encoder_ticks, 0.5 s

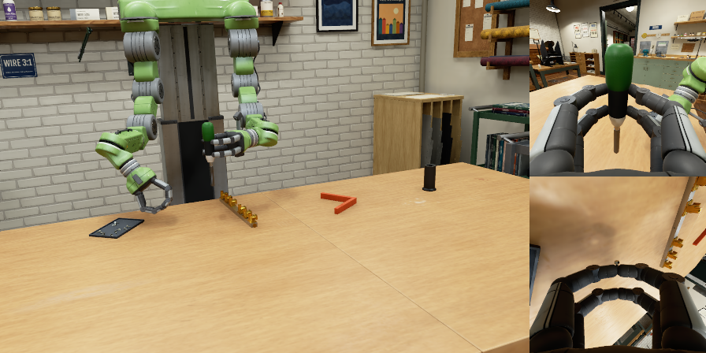R joints 24 -6 38 62 72 -105 -71, 547 -236 808, 36 52 -78, 5 82 57, 0, tips 18 -7 130, 18 7 129, -18 5 130, -18 -6 130. L joints -10 -6 43 54 105 -61 17, 612 -97 995, 47 -88 -1, -88 -47 -1, 22, tips 18 19 145, 18 -19 145, -18 -19 145, -18 19 146. Torso joints 722. Base. Camera 1921 -415 1242, -91 34 -25, 36 93 -5
2323,1985,2476,2755,2863,852,1238,0,18,-7,130,18,7,129,-18,5,130,-18,-6,130,1934,1979,2538,2662,3242,1358,2245,22,18,19,145,18,-19,145,-18,-19,145,-18,19,146,722,0,0,2048

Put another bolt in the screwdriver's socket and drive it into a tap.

2332,1969,2478,2726,2931,922,1381,0,18,-3,127,18,2,127,-18,-3,125,-18,3,125,1935,1978,2539,2663,3242,1358,2246,7,19,-10,131,18,26,114,-18,26,115,-18,-24,119,723,0,0,2048
